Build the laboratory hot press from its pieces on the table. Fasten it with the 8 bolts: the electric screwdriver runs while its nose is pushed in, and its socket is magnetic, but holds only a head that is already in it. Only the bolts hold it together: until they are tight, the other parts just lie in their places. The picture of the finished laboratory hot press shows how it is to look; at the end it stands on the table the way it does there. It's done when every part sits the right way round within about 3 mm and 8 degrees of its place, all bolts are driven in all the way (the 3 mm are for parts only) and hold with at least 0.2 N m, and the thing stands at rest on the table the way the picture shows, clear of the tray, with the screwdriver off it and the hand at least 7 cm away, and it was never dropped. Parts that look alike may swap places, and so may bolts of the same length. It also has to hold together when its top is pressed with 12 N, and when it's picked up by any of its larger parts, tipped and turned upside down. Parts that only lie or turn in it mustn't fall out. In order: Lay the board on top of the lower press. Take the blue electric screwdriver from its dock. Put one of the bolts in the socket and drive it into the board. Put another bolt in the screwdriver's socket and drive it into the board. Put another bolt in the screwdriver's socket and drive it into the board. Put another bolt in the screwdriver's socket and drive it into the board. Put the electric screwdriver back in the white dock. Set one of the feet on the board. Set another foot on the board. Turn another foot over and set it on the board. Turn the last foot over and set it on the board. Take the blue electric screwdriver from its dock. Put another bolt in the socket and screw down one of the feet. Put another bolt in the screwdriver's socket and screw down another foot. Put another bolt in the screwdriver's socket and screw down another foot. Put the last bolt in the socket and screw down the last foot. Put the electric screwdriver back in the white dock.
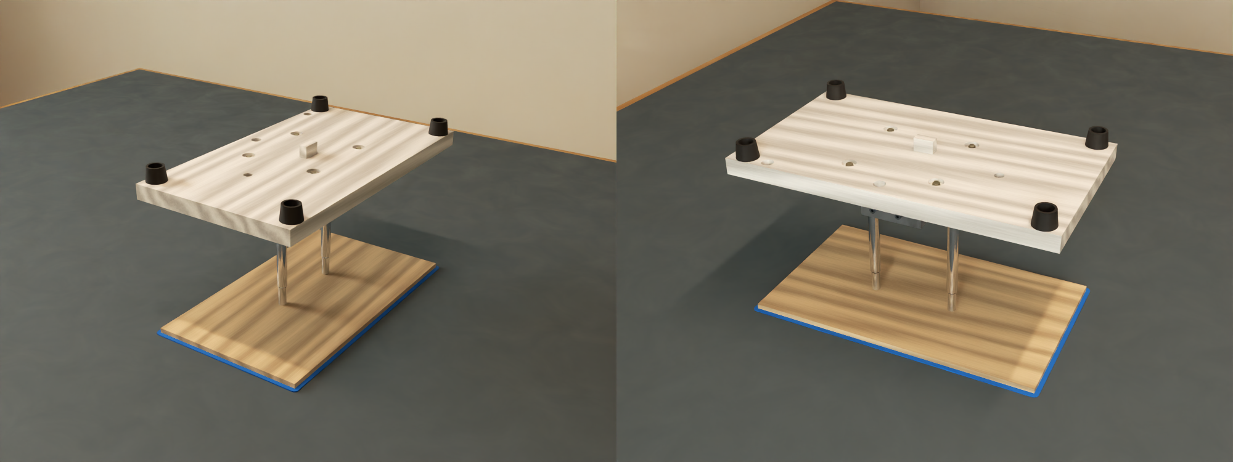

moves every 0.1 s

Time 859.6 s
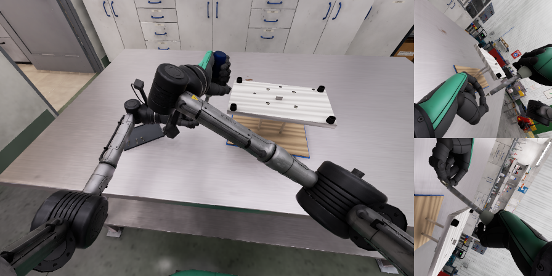C549 R516562351589534530467505594000t535564603i520538567m505537567r491533563l478532559e551573281 L493594347574505432433489426000t518459605i519447607m507455563r489457556l478458551e433589279 E507539

R499500500m500508493
R500501499
R499501499
R499501500500499501500r499509493
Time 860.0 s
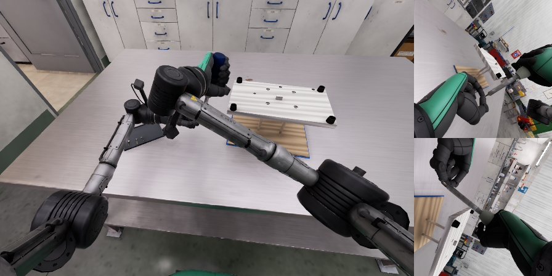C549 R515563351589534530467504594000t535564603i520538567m505537567r491533563l478532559e552573281 L493594347574505432433489426000t518459605i519447607m507455563r489457556l478458551e433589279 E507539

R499500501501498501500m500508493 Lt500497499
R500499502502495500500
R500499502502493500500
R499499503502491500500l500510488
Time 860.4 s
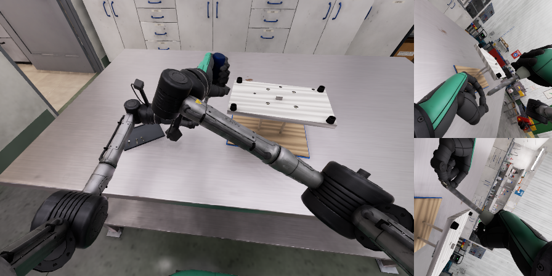C549 R515563352587533536461503592000t535564603i520538567m505537567r491533563l478532560e554574281 L493594347574505432433489426000t518459605i519447607m507455563r489457556l478458551e433589279 E507539

R498499503503488500500
R498499504504486500500r498508492
R498499505504485500500
R497498506504484500500
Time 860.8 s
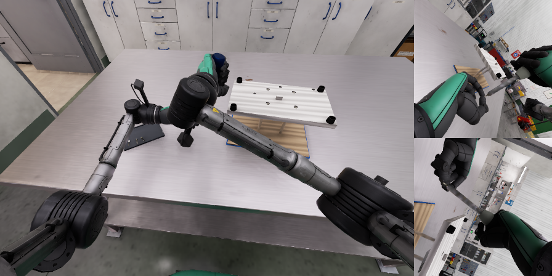C549 R514563355579530554444498583000t535564603i520538567m505537567r490533563l478532559e562576279 L493594347574505432433489426000t517459605i519447607m507455563r489457556l478458551e433589279 E507539

R497498505505483500500
R496498505505483499500
R496498504504483499500r499509492
R495498504504483500500
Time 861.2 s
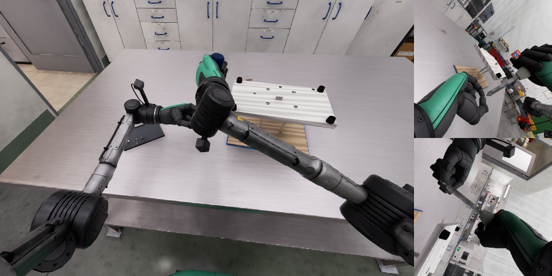C549 R511562358563525574425495566000t535564603i520538567m505537567r490533563l478532559e572577275 L493594347574505432433489426000t517459605i519447607m507455563r489457556l478458551e433589279 E507539

R495498504505483500500l500510489
R495498504505483500500
R495498503504482500500
R495498503504482500500r500509493
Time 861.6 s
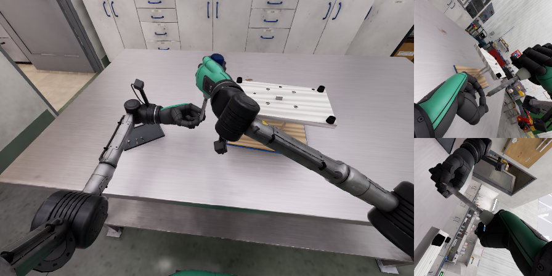C549 R508561360542519589411491545000t535564603i520538567m505537567r490533563l478532559e582576272 L493594347574505432433489426000t517459605i519447607m507455563r489457556l478458551e433589279 E507539

R495498503505483500500l499510489
R494498503504483500500
R494498502504484499500 Lt501496498
R495498501504485500500 L500499500
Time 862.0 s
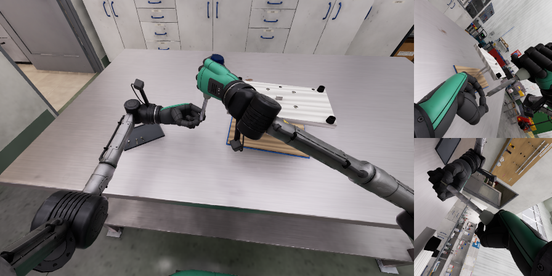C549 R505560362520512597403490521000t535564603i520538567m505537567r491533563l478532559e590573269 L493594347574505432433489426000t518460605i519447607m507455563r489457556l478458551e433589278 E507539

R496498500503487500500
R497498500502489500500
R497499500501491500500
R498500500501494500500r499508492
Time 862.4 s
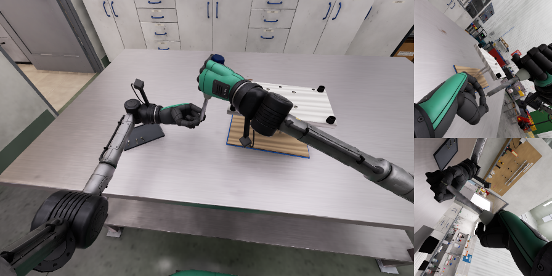C549 R503560362504508600401490505000t535564603i520538567m505537567r491533563l478532559e595570268 L493594347574505432433489426000t518460605i519447607m507455563r489457556l478458551e433589279 E507539

R498499500500496500500l500510490
hold
R500499499500499500500
hold
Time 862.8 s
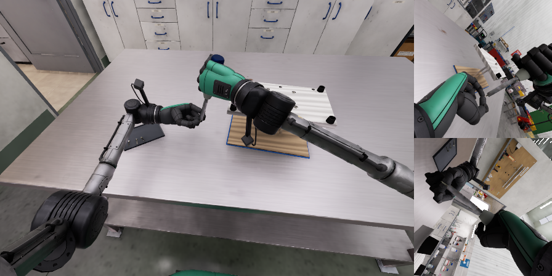C549 R502560362500507600401490501000t535564603i520538567m505537567r491533563l478532559e595569267 L493594347574505432433489426000t518460605i519447607m507455563r489457556l478458551e433589279 E507539

hold
Rr498509492
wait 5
Rr499509492l499510490
hold
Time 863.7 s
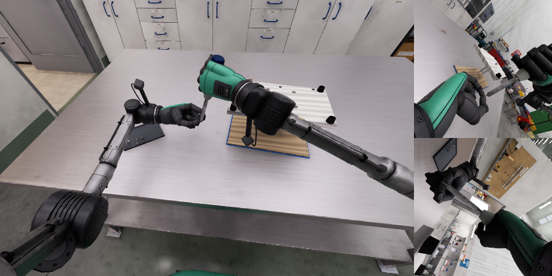C549 R502560362500507600401490501000t535564603i520538567m505537567r490533563l478532559e595569267 L493594347574505432433489426000t518460606i519447607m507455563r489457556l478458551e433589279 E507539

hold
hold
Li501504498
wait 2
Rr500509492
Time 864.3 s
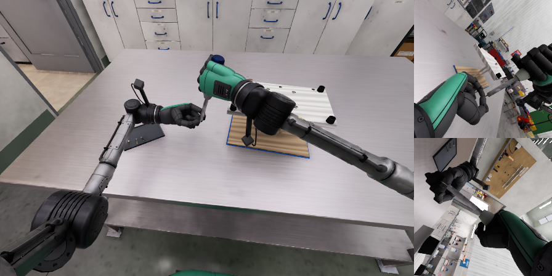C549 R502560362500507600401489501000t535564603i520538567m505537567r490533563l478532560e595569267 L493594347574505432433489426000t518460606i520447607m507455563r489457556l478458551e433589279 E507539

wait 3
Rl500510489
hold
hold
Rr499509493l499510489
Lt501496498
hold
Lt501495498
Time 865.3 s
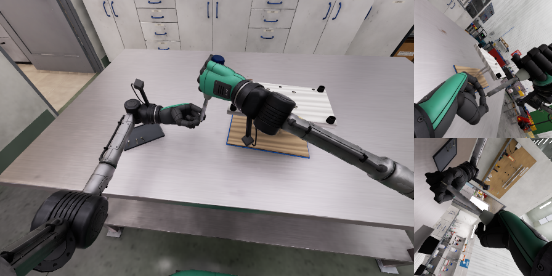C549 R502560362500507600401490501000t535564603i520538567m505537567r491533563l478532559e595569267 L493594347574505432433489426000t518460606i520447607m507455563r489457556l478458551e433589279 E507539

Rr498508492
Li500505497
hold
hold
hold
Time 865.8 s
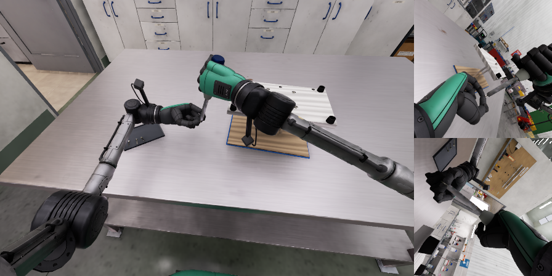C549 R502560362500507600401490501000t535564603i520538567m505537567r490533563l478532559e595569267 L493594347574505432433489426000t518459606i519447607m507455563r489457556l478458551e433589279 E507539

R500499499499500499500
Rr499509492
Rm501508493
Lt501495497
hold
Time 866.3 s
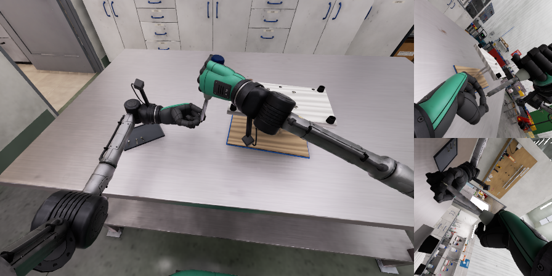C549 R502560362500507600400490501000t535564603i520538567m506537567r490533563l478532559e595569268 L493594347574505432433489426000t518459606i519447607m507455563r489457556l478458551e433589279 E507539

Rm500508493r500509492
hold
Rl500510489
Rm499508493
hold
hold
Rr499508492
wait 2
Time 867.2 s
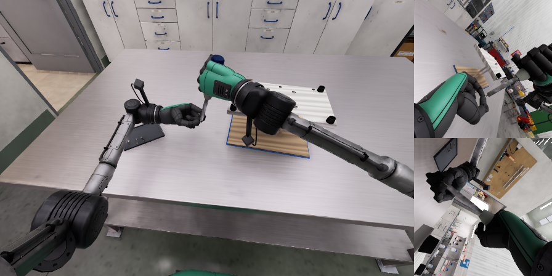C549 R502560362500507600400490501000t535564603i520538567m505537567r491533563l478532559e595569268 L493594347574505432433489426000t518459606i519447607m507455563r489457556l478458551e433589279 E507539

hold
Rr498509492
hold
Lt501496498i501504498
Lt500498499i500502499
Lt500501500i500499500
hold
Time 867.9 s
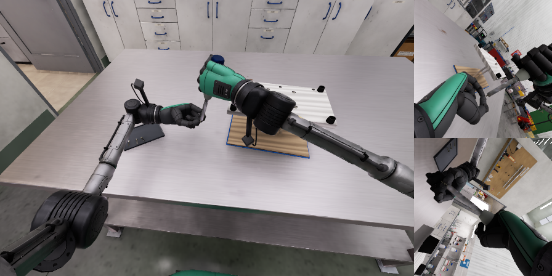C549 R502560362500507600400490501000t535564603i520538567m505537567r490533563l478532559e595569268 L493594347574505432433489426000t518460606i519446608m507455563r489457556l478458551e433589279 E507539

Lt500502500i500498500
Rr499509493 Lt500503500i500497500
R500499500 Lt500505500i499494500m500501504r500501502l500501501
Lt500505500m500502507r500502506l501502505
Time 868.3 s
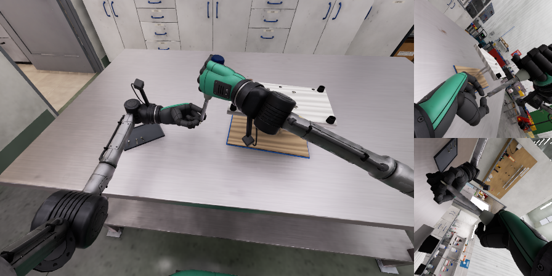C549 R502560362500507600400491501000t535564603i520538567m505537567r490533563l478532559e596569268 L493594347574505432433489426000t518463606i519443608m507455564r490457556l478458551e433589279 E507539

Lm500502507r500501504l500501503
Rl499510490 Lm500500506r501503504l501502503
Lm500499505r501502504l501502503
R499492499499501498500r500508492 Lm500500502
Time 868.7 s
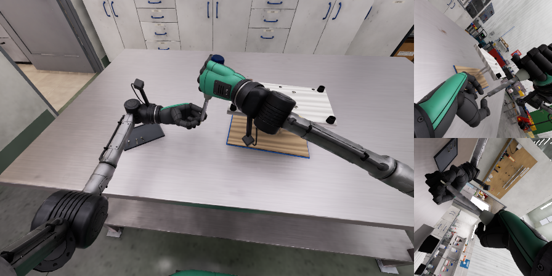C549 R502560362500507600400491501000t535564603i520538567m505537567r490533563l478532560e596569268 L493594347574505432433489426003t518466606i518439608m507457572r490461562l479461556e433589279 E507539

R499483499498504495500 Lm500500502r500500502
R496480499498507491500 Lr500500502l500500501
R492484499497510488500 L499500500l500500501
R489487499496512487500l499510489 L492500506501500500500r500499501
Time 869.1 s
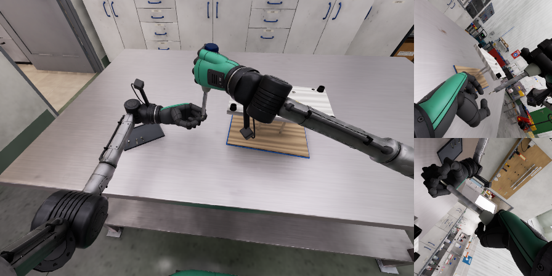C549 R501554362510509599401503510000t535564603i520538567m505537567r491533563l478532560e593561274 L493594347574505432433489427003t518467606i518439608m507457574r491461565l479462558e433589279 E507539

R488487500496513486500 L483500515502501501500l500499502
R488488502496513486500 L479500517505501505500l500499501
R488489503496513486500 L479501513509501510500
R489488503496512486500m500508493r499508492 L478502508512502513500
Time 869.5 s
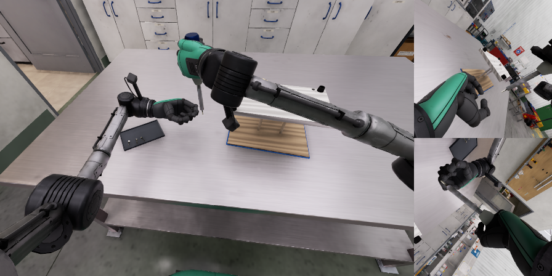C549 R497549363531509595407524528000t535564603i520538567m505537567r491533563l478532559e581554284 L486595353572515432433490427003t518467606i518439608m507457574r491460566l479461559e430583285 E507539

R490488503496512486500l500510489 L476503506513503513500
R490489505496513486500 L475505505514502513500
R490490506496513487500 L474506503514502513500
R491490506495512487500 L474507502513502513500
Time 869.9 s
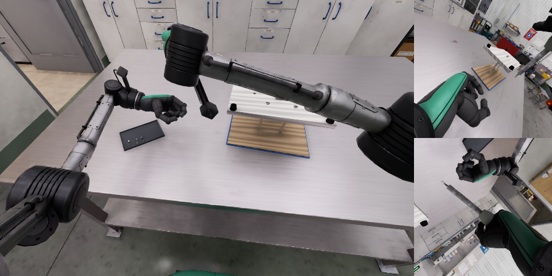C549 R493545365549505587421544542000t535564603i520538567m505537567r491533562l478532559e566545291 L475598356564541435432491427003t518467606i518439608m507457574r491460566l479461559e424579286 E507539

R492491507495512487500 L475506501513502512500
R494493508495512486500r498509493 L476507500514503512500
R496494509494511486500r498509494e467474502 L476507500514503512500
R503492510493506491500e485471501 L476506501514502512500
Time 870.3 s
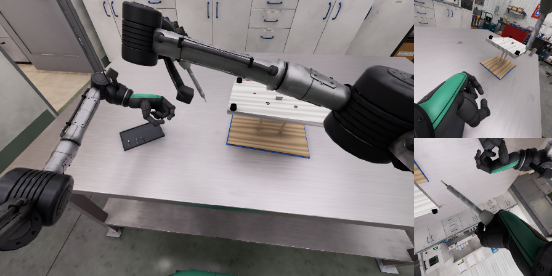C549 R492542368564500577440562550000t535564603i520538567m505537567r491533561l478532559e551536293 L464602357553564444431494428003t518467606i518439608m507457574r491460566l479461559e418578284 E507539

R512489510493499497500 L477506500514502512500
R517491506494492503500 L478507500514502512500
R518493501496487508500 L478507500514502511500
R517495497498485511500r499509495 L476508500514502511500
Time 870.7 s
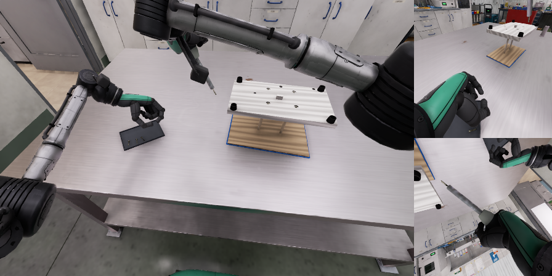C549 R497538371557506582435565540000t535564603i520538567m505537567r490533561l478532559e559533293 L453606357539582458430497429003t518467606i518439608m507457574r491460566l479461559e411578280 E507539

R517495496499485512500 L474509500514502511500
R517495497500485513500e545510489 L473510500514502511500
R517495497500484512500 L473511500514502511500
R516495496500484512500 L479509499513502509500
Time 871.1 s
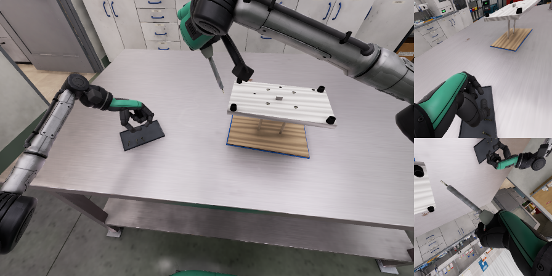C549 R503537370536515592418552523000t535564603i520538567m505537567r491533562l478532559e578537288 L441611359523594476428500431003t518467606i518439608m507457574r491460566l479461559e404579274 E507539

R515496496500485512500r499510495 L487508498511502508500
R514497496501485512500 L494507499508501506500
R513497496501484511500i500508489 L498507499505501504500
R512497496501484511500 L499505499503500502500
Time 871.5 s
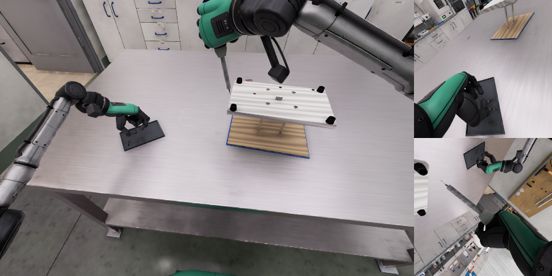C549 R508536368511517598407538504000t535564603i520538567m505537567r491533562l478532559e592543281 L437615359514598487426502432003t518467606i518439608m507457574r491460566l479461559e401581269 E507539

R511496496501484511500 L500502499
R511498496501484511500
R511500497502483511500i501508489
R510502498502485509500
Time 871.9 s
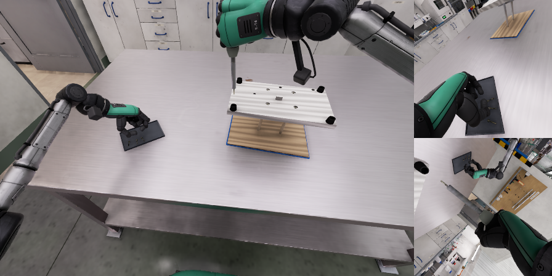C549 R512535367485515598404523482000t535564603i520538567m505537567r491533562l478532559e601546273 L437615359514598489427502432003t518467606i518439608m507457574r491460566l479461559e401581268 E507539

R508504498501487507500
R504508498501490504500
R502511499501495502500
R500512499500498501500
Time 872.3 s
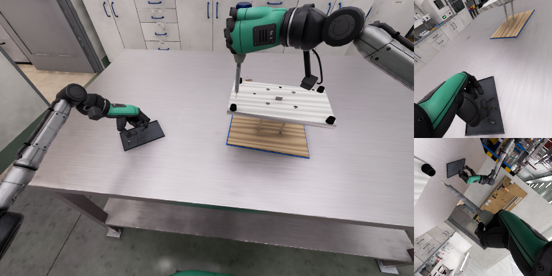C549 R513539366471511595406517470000t535564603i520538567m505537567r491533562l478532559e604550270 L437615359514598488427502432003t518467606i518439608m507457574r491460566l479461559e401581268 E507539

R500510499r498510496
R500506500
hold
Rl499509488
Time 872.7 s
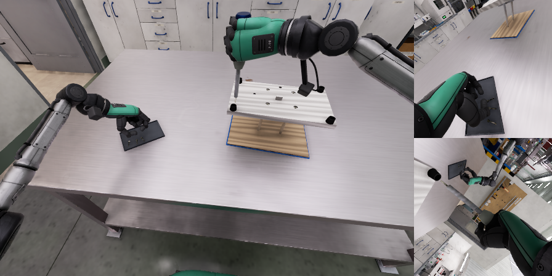C549 R513542366471511595406516469000t535564603i520538567m505537567r490533562l478532559e604552269 L437615359514598488427502432003t518467606i518439608m507457574r491460566l479461559e401581268 E507539

hold
R500499499
Rr499510496
hold
Rm500507493
hold
hold
Rl500510488
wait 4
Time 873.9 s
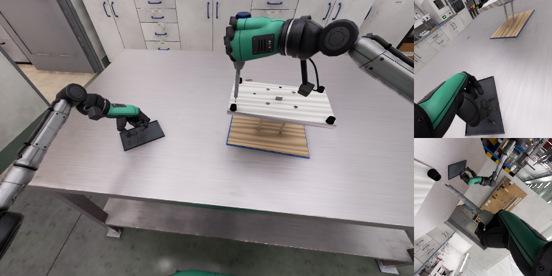C549 R513542366471511595406516469000t535564603i520538567m506537567r491533562l478532559e604552269 L437615359514598488427502432003t518467606i518439608m507457574r491460566l479461559e401581268 E507539

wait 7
Ri501507489
hold
hold
hold
hold
hold
hold
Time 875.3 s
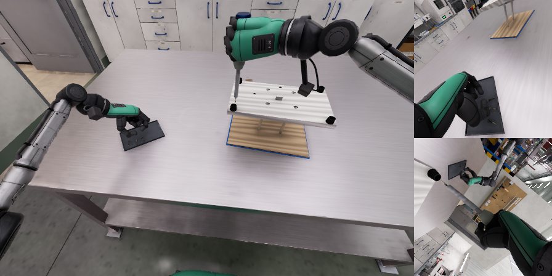C549 R513542366471511595406516469000t535564603i520538567m506537567r491533562l478532559e604552269 L437615359514598488427502432003t518467606i518439608m507457574r491460566l479461559e401581268 E507539

hold
hold
Rr499509495
hold
hold
hold
Rr499510496
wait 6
Ri500508489
hold
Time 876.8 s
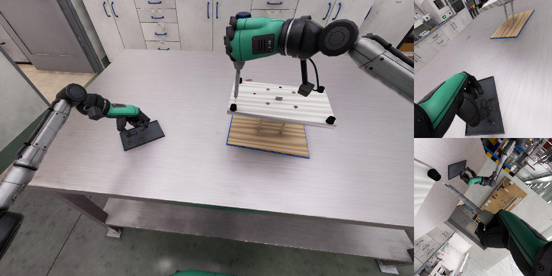C549 R513542366471511595406516469000t535564603i520538567m506537567r491533562l478532559e604552269 L437615359514598488427502432003t518467606i518439608m507457574r491460566l479461559e401581268 E507539

R499501500
R498504500r498510496
R498505500e501499500
R499505500
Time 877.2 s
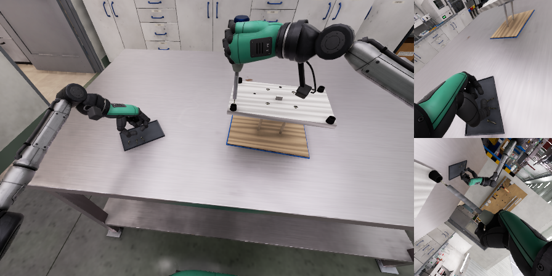C549 R513544366471511595406516469000t535564603i520538567m506537567r490533562l478532559e604552269 L437615359514598488427502432003t518467606i518439608m507457574r491460566l479461559e401581268 E507539

R499505499
R499505499
R499504499
R500504499
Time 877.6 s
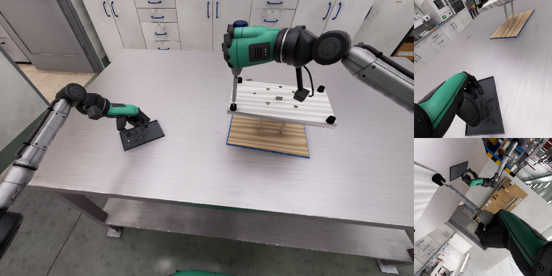C549 R512546366471511595406516469000t535564603i520538567m506537567r490533562l478532559e604553269 L437615359514598489427502432003t518467606i518439608m507457574r491460566l479461559e401581268 E507539

R500503499
R500501500
R500500500r499510496
R500501500
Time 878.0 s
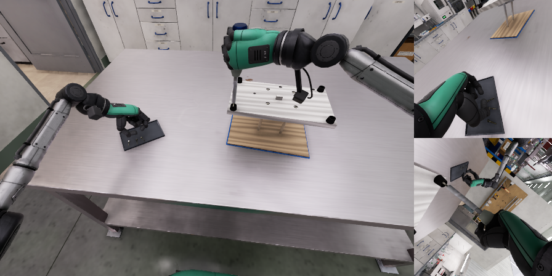C549 R512547366471511595406516469000t535564603i520538567m506537567r491533562l478532559e604553269 L437615359514598488427502432003t518467606i518439608m507457574r491460566l479461559e401581268 E507539

hold
Rm499508493
R500500499
hold
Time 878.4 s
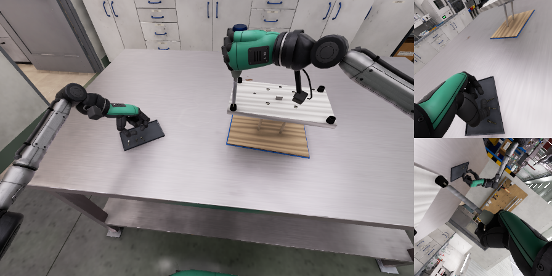C549 R512547366471511595406516469000t535564603i520538567m505537567r491533562l478532559e604554269 L437615359514598488427502432003t518467606i518439608m507457574r491460566l479461559e401581268 E507539

Ri501507489
R500500500
R500501500
R500501500
R500501500
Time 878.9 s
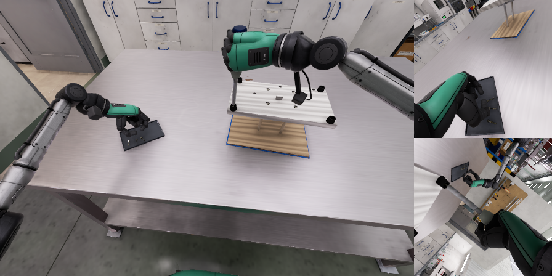C549 R512548366471511595406516469000t535564603i520538567m505537567r491533562l478532559e604554268 L437615359514598488427502432003t518467606i518439608m507457574r491460566l479461559e401581268 E507539

R500501500
R500502500m500508493
R500502500
R500502500
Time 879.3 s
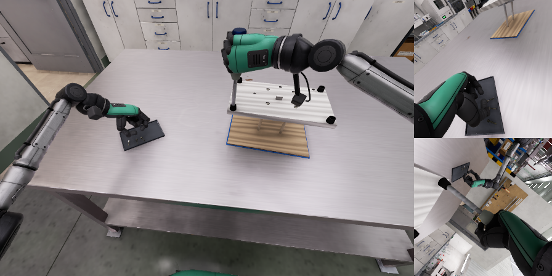C549 R512549366471511595406516469000t535564603i520538567m505537567r491533562l478532559e603554268 L437615359514598488427502432003t518467606i518439608m507457574r491460566l479461559e401581268 E507539

hold
R500501499
hold
hold
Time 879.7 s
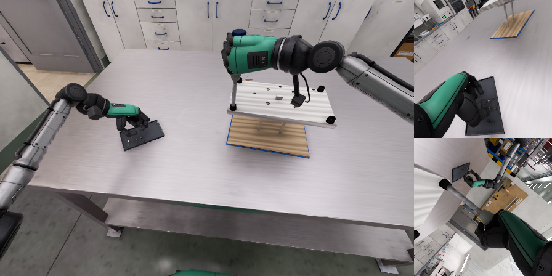C549 R512549366471511595406516469000t535564603i520538567m505537567r491533562l478532559e603555268 L437615359514598489427502432003t518467606i518439608m507457574r491460566l479461559e401581268 E507539

R500499500
Rm500507493
hold
hold
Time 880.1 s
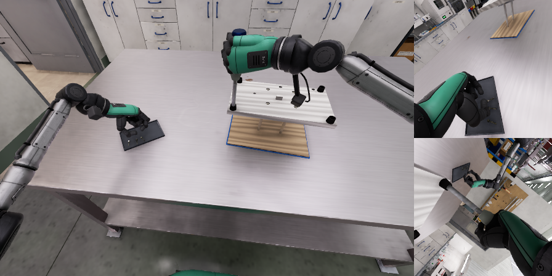C549 R512549367471511595406516469000t535564603i520538567m505537567r491533562l478532559e603555268 L437615359514598488427502432003t518467606i518439608m507457574r491460566l479461559e401581268 E507539

hold
R500499499
hold
hold
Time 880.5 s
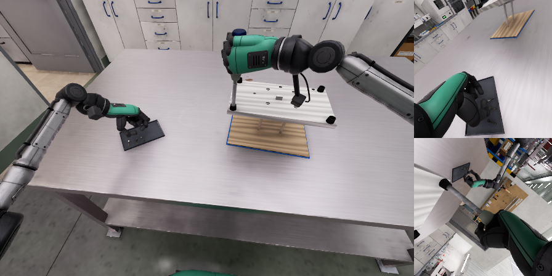C549 R512549366471511595406516469000t535564603i520538567m505537567r491533562l478532559e603555268 L437615359514598488427502432003t518467606i518439608m507457574r491460566l479461559e401581268 E507539

hold
Rl500510489
hold
hold
Rm501508493
hold
hold
hold
Rm500508493
hold
Rm499508493
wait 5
Ri500508489
hold
hold
hold
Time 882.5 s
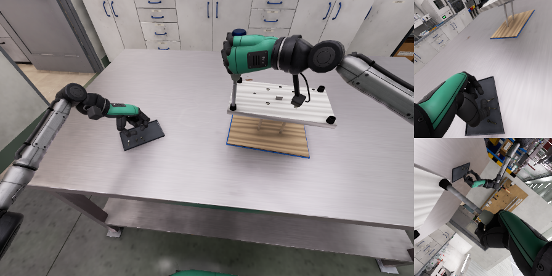C549 R512549366471511595406516469000t535564603i520538567m505537567r491533562l478532559e603555268 L437615359514598488427502432003t518467606i518439608m507457574r491460566l479461559e401581268 E507539

hold
R500502499
R500504499
R500507499
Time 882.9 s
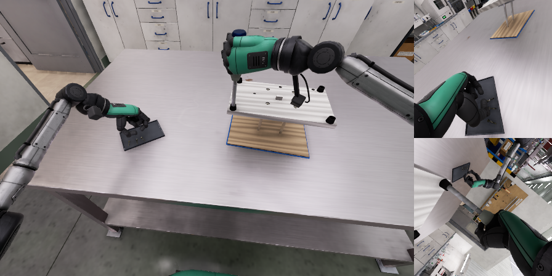C549 R512550366471510595406516469000t535564603i520538567m505537567r491533562l478532559e603555268 L437615359514598489427502432003t518467606i518439608m507457574r491460566l479461559e401581268 E507539

R500507500500500500500
R500506500i501508489
R500506500500500500500
hold
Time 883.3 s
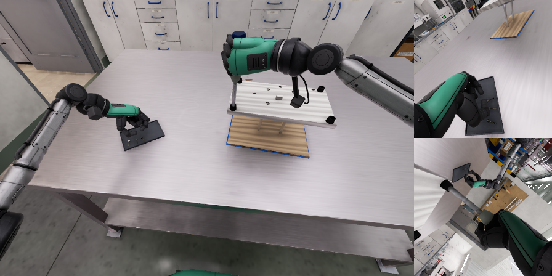C549 R512550367471510595406517469000t535564603i520538567m505537567r491533562l478532559e603555268 L437615359514598489427502432003t518467606i518439608m507457574r491460566l479461559e401581268 E507539

R500506499501500500500
Rl499509488
R501506500501500501500
hold
